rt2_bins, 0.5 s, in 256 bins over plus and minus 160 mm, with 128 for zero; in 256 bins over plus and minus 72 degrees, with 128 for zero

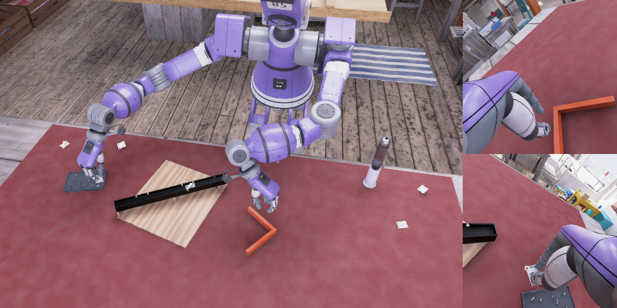R 541 -575 96, 0 0 -100, 96 -28 0, 0, tips 15 37 124, 16 56 126, 7 45 65, -10 42 57. L 563 21 97, 0 0 -100, -24 -97 0, 9, tips 15 -30 125, 15 -64 126, 7 -44 74, -10 -40 66. Base. Camera 1324 77 1082, -70 -15 -70, -21 98 -1

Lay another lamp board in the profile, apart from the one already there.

0 134 176 127 128 128 77 255 128 128 128 128 128 128 128 128 128 128 128 128 128 128 128 128 128 128 232 128 128 128 128 128 128 128 128 128 128 128 128 128 128 128
